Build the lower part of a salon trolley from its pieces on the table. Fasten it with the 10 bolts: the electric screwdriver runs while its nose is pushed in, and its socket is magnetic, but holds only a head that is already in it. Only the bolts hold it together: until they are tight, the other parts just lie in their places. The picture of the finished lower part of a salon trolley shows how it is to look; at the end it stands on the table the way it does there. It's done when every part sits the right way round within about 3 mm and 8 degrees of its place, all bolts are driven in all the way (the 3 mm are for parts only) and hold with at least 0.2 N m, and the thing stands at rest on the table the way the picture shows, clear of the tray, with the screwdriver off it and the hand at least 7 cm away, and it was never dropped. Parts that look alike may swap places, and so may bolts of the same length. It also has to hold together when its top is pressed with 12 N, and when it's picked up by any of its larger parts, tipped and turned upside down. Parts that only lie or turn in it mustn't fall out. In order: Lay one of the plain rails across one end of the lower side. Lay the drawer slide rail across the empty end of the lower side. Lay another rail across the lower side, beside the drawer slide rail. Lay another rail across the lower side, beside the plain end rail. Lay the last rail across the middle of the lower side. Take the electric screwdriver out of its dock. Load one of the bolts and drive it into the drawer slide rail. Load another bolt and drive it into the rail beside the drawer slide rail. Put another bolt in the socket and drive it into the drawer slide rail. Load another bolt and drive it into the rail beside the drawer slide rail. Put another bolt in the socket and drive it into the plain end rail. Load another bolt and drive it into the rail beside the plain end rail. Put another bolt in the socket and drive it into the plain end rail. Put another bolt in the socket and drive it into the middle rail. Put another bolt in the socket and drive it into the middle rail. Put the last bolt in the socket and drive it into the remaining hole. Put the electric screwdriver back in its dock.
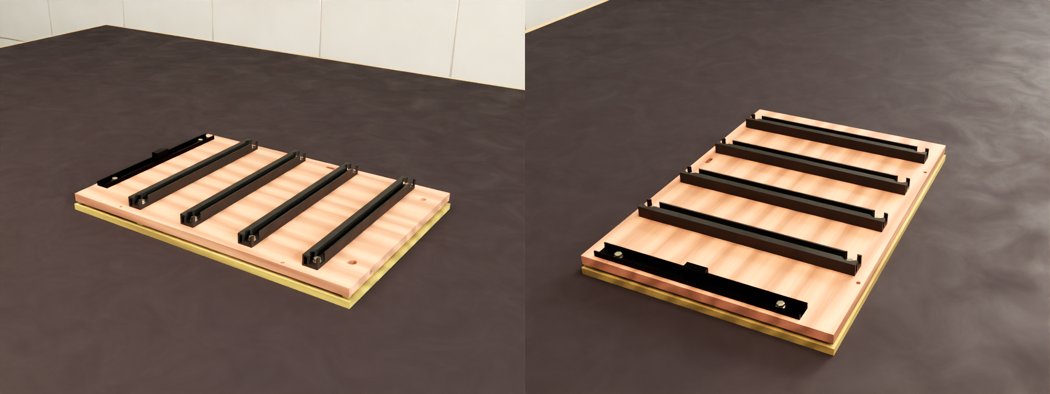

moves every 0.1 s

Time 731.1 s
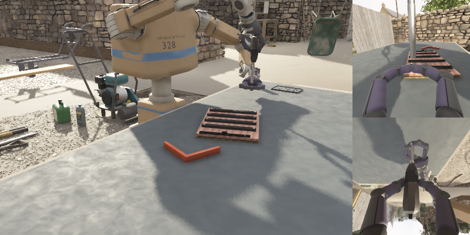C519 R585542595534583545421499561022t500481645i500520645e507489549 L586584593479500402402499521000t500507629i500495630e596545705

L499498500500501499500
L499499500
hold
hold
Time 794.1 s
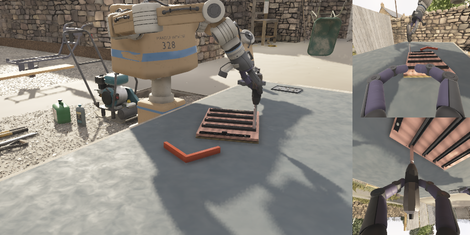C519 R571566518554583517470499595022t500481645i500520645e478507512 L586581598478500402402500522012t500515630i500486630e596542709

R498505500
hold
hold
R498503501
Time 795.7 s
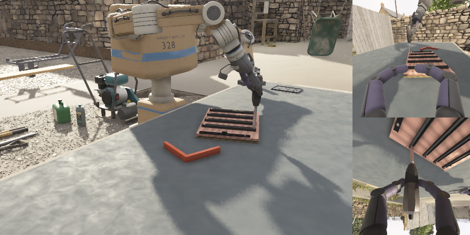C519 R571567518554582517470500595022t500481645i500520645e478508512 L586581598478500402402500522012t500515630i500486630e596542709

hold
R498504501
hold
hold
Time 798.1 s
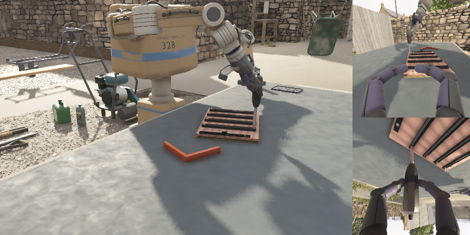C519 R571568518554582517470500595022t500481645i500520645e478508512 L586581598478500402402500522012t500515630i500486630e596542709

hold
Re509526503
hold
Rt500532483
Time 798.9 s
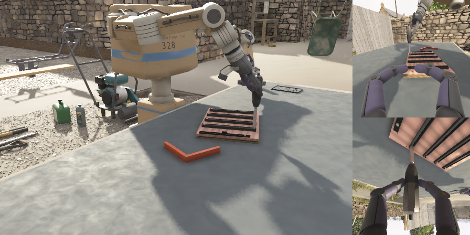C519 R571567518554582517471500596022t500481645i500520645e480514512 L586581598478500402402500522012t500515630i500486630e596543709

R497498501500505501500
R497497501500506501500
R498497501
R498498501500500500500
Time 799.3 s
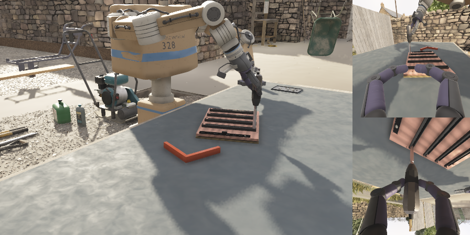C519 R571567518554583513477500597022t500481645i500520645e479514512 L586581598478500402402500522012t500515630i500486630e596543709

R498495500500498500500
R497491500500498500500
R498488501
hold
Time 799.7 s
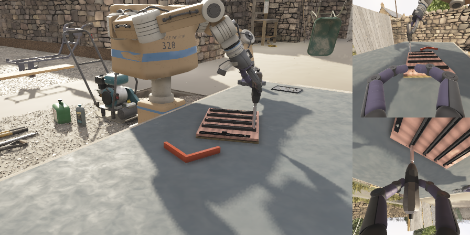C519 R571564518554583514475500597022t500481645i500520645e479513512 L586581598478500402402500522012t500515630i500486630e596542710

hold
R499498500
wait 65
Rt500532483
hold
hold
hold
hold
hold
hold
hold
hold
hold
hold
hold
hold
hold
hold
hold
hold
hold
hold
hold
hold
hold
hold
hold
hold
hold
hold
hold
hold
hold
hold
hold
hold
hold
hold
hold
hold
hold
hold
hold
hold
hold
hold
hold
hold
hold
hold
hold
hold
hold
R498497501 L499498501
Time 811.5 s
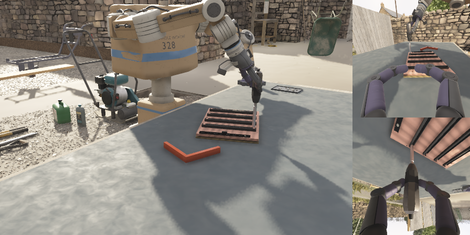C519 R571564517554583514475500597022t500481645i500520645e480512512 L586581598478500402402500522012t500515630i500486630e596542709

R498494501 L500498506t500498499i500503498
R499491501 L502499513501500499500t500496498i500506497
R498487502e501489501 L507499520504501491500t500496498i500507497
R496484504 L512498523509504481500t500501501i500498502e503469517
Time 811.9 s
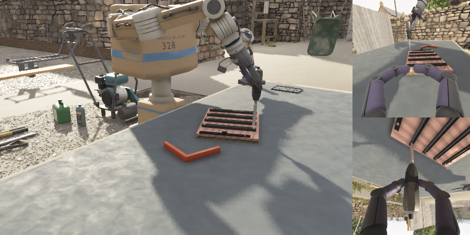C519 R571561518554583514475500597022t500481645i500520645e479510513 L588581603478504402403504522004t500511628i500491628e595540714

R493481505500499500500 L517498526514508471500t500502502
R490479507e494485499 L522497528518512463500
R485481511500498500500e488483497 L525498529520516460500i500498501
R481481514500496500500 L526496528520520461500
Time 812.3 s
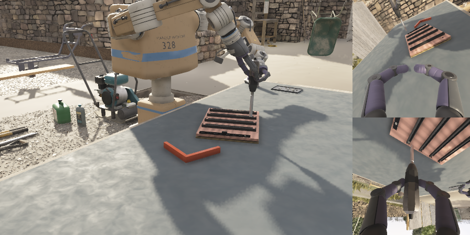C519 R568555520554583515474500596022t500481645i500520645e476504511 L595581613474533409415537537010t500513630i500487631e595522722

R479483516500496500500 L526496527520524463500
R479483517501496500500e485489496 L527496526521528464500
R479483519501496500500e484486497 L528497524521531467500
R478484519500496500500 L528498522521533471500e514469457
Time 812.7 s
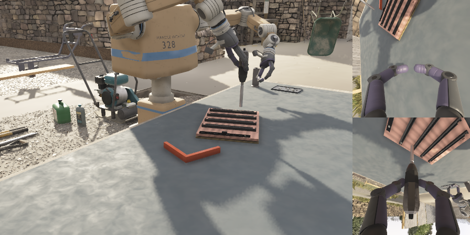C519 R559547528553583518468500595022t500481645i500520645e468499510 L608582626473573437469556577010t500513630i500487631e598509717

R478488518500496500500 L528498522522535474500
R480490517501496500500e487493498 L528497522522538477500e510474441
R483491514501497500500 L528498523522540481500e507479435
R486492512500498500500 L526499523523541485500
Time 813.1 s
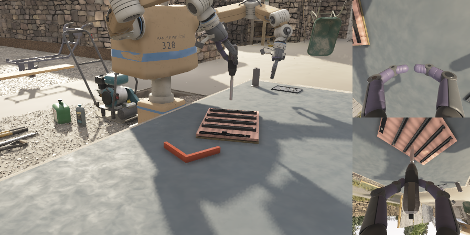C519 R551543535553582520464500593022t500481645i500520645e462496509 L620582637477594475531531590010t500513630i500487631e602499696

R489494510500498500500 L523499521522537489500
R491495507e496496501 L520498518519533492500
R494496504 L515497513515526495500
L509497509510517497500
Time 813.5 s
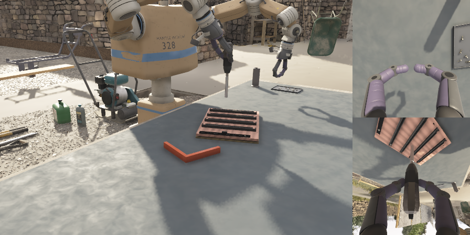C519 R548542538552582521462500593022t500481645i500520645e460495508 L629582645485598509571505570010t500513630i500487631e599494673

L504498505506509498500
L501499503
hold
hold
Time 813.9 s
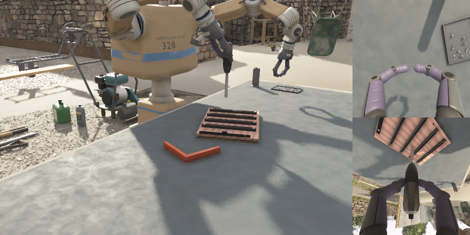C519 R548542538552582521462500592022t500481645i500520645e460495509 L630582647487598516577500564010t500513630i500487631e598494669

hold
R499498501
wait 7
B498503498
B495510494
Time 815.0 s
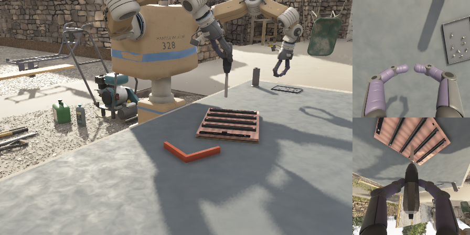C519 R547542538552582521462500593022t500481645i500520645e460495509 L630582647487598516577500564010t500513630i500487631e598494669

B491517489
B488524484
B485530480
B481537476
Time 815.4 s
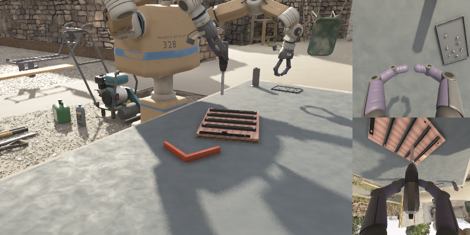C519 R545542548554582519467500594022t500481645i500520645e456494521 L633582652488598516580500560010t500513630i500487631e602494675

B479542473
B477547469
B474552466
B472556464
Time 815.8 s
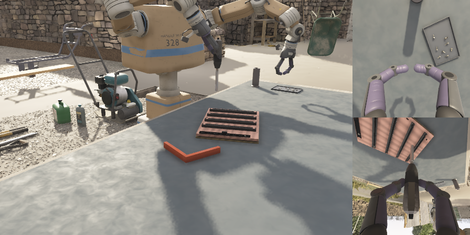C519 R541542564555582514476500597022t500481645i500520645e451495545 L639582660490598518585500552010t500513630i500487631e609494685

B471559462
B471560461
B470562460
B470562460
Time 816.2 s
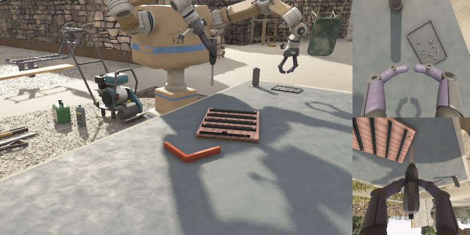C519 R539542586556582507487500599022t500481645i500520645e447495576 L647582669492598519591500542010t500513630i500487631e620494697

B470561461
B471558462
B472557463
B474553466
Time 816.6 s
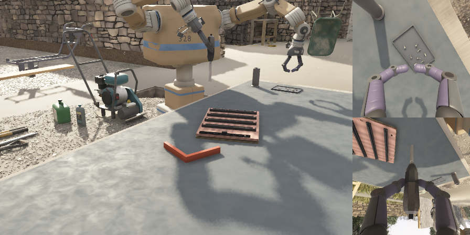C519 R539542607557582501498500600022t500481645i500520645e447495608 L656582678494598519595500532010t500513630i500487631e633494708

B476549469
B478545471
B481538475
Ri500456473 B484532479
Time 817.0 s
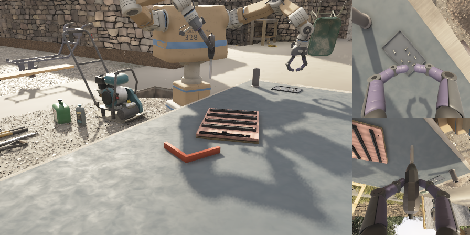C519 R541542622556583496506500600022t500481645i500520645e449495632 L663582683495598520597500524010t500513630i500487631e643494716

B487525483
B490519488
B494511493
hold
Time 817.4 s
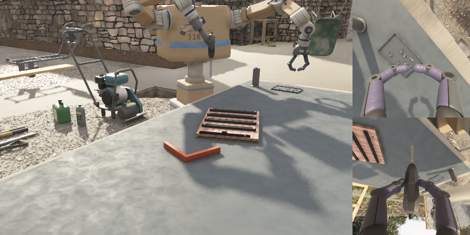C519 R542542628556583494510500600022t500481645i500520645e450495642 L666582685496598520598500521010t500513630i500487631e647494719

hold
hold
hold
hold
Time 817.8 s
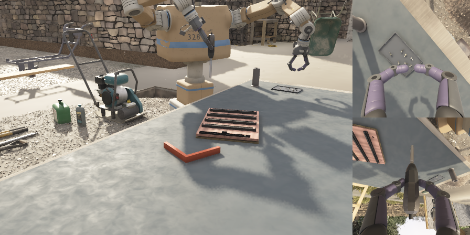C519 R542542627556582494510500600022t500481645i500520645e450495642 L666582685496598520598500521010t500513630i500487631e648494719

hold
hold
hold
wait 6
L499498501
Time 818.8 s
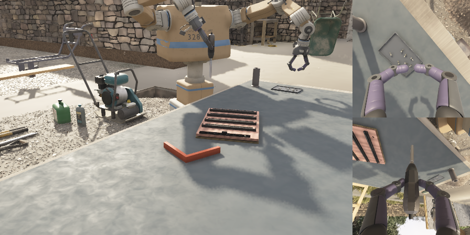C519 R542542627556582494510500600022t500481645i500520645e450495642 L666582685496598520598500521010t500513630i500487631e648494719

L499492500
L500486499
L501498499
L501519499500501500500
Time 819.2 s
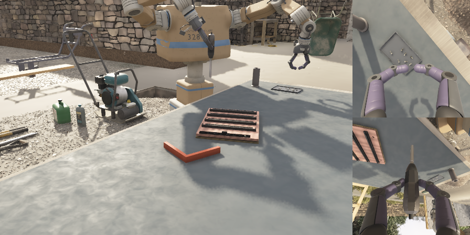C519 R542542627556582494510500600022t500481645i500520645e450495642 L666581684496598520598500521010t500513630i500487631e646493718

L500534501500502500500
L499540502500502500500
L498534503
L498525502e501524495
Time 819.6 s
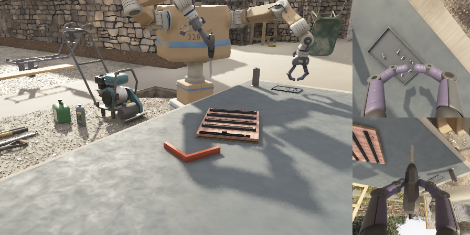C519 R542542627556582494510500600022t500481645i500520645e450495642 L666597684496598521598500519010t500513630i500487631e648503716

L499513501
hold
hold
hold
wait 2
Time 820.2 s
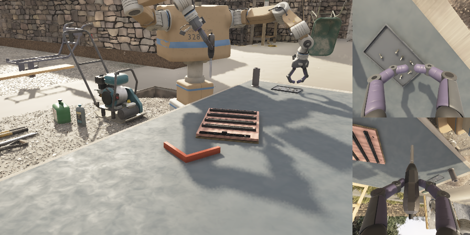C519 R542542627556582494510500600022t500481645i500520645e450495642 L666599684496598520598500519010t500513630i500487631e648506716

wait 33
L499500501
L499503501
L499507500500501500500
L499512500
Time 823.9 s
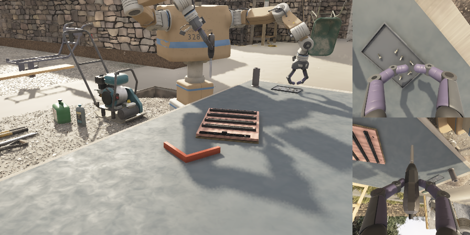C519 R542542627556582494510500600022t500481645i500520645e450495642 L666602683496598520598500518010t500513630i500487631e648508715

L499515501e496519494
L499514502
L499511502
L499507501
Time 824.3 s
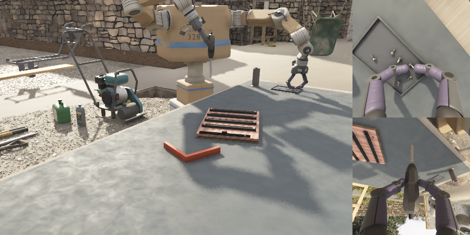C519 R542542627556582494510500600022t500481645i500520645e450494642 L666607683496598520598500518010t500513630i500487631e647513714

Rt500533482 L499504501
hold
hold
hold
Lt500501501
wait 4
Li500499501
hold
Lt500496501i500504501
